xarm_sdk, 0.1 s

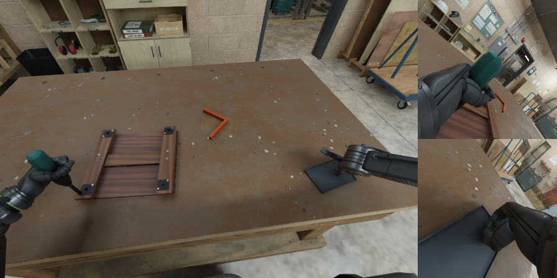R 422 -516 0, 0 0 -100, 51 -86 0, 0, tips 15 32 90, 16 46 91, 5 37 58, -8 34 52, -18 34 47. L 445 306 184, 26 -97 -2, -96 -26 -5, 0, tips 12 -37 97, 18 -23 95, 6 -33 65, -8 -32 64, -19 -31 62. Base. Camera 128 -12 589, 65 -8 -75, -12 -99 0
right.set_servo_cartesian([422.0, -515.7, -0.2, -180.0, -0.1, 30.8])
right.set_gripper_position(0)
right.move_thumb(14.7, 32.5, 89.7)
right.move_index(15.8, 45.8, 90.5)
right.move_middle(5.2, 36.6, 58.4)
right.move_ring(-8.1, 34.1, 52.0)
right.move_little(-18.1, 33.8, 46.9)
left.set_servo_cartesian([445.5, 306.4, 183.7, -106.1, -86.8, -148.8])
left.set_gripper_position(0)
left.move_thumb(11.6, -37.4, 96.6)
left.move_index(17.8, -23.3, 95.2)
left.move_middle(5.6, -33.3, 64.6)
left.move_ring(-8.2, -32.0, 63.7)
left.move_little(-18.7, -31.1, 62.4)
base.move(0.0, 0.0, 0.0)

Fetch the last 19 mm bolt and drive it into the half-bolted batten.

right.set_servo_cartesian([422.0, -513.5, -0.2, -179.9, -0.1, 27.3])
right.move_thumb(14.7, 32.8, 89.6)
right.move_index(15.7, 45.8, 90.4)
right.move_middle(5.1, 36.7, 58.8)
right.move_ring(-8.1, 34.1, 51.8)
right.move_little(-18.0, 33.3, 47.3)
left.set_servo_cartesian([445.6, 307.4, 179.9, -90.8, -87.1, -164.1])
left.move_thumb(23.2, -56.4, 88.1)
left.move_index(21.4, -5.9, 79.3)
left.move_middle(5.8, -34.2, 59.0)
left.move_ring(-8.7, -33.9, 55.0)
left.move_little(-18.0, -33.2, 50.2)
base.move(0.0, -0.1, 0.0)
